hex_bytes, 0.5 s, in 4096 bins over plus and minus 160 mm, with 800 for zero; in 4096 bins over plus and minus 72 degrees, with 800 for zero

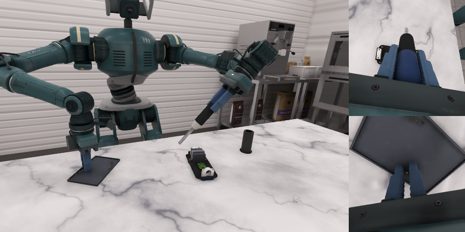R -265 358 550, 0 100 -1, 64 -1 -77, 10. L 128 154 597, -63 77 -4, -11 -3 99, 31. Base. Camera 373, 1 31 95, 100 -4 0

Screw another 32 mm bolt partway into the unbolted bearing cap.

8077FC7E5800800800F12800800800800800800FE8800800800
